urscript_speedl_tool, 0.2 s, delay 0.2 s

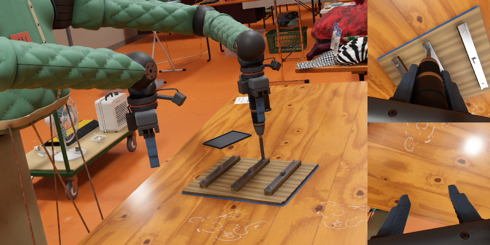R -140 434 1207, 0 100 0, 13 0 -99, 60. L 146 473 1537, 0 100 1, 29 1 -96, 35. Camera 635, -4 29 96, 99 15 0

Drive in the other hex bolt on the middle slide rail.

speedl(in_tool([0.000, 0.000, 0.000, 0.00, 0.00, 0.00]), a=5) # right
rq_move(116) # right
speedl(in_tool([-0.001, 0.000, 0.002, 0.00, 0.00, 0.00]), a=5) # left
rq_move(197) # left
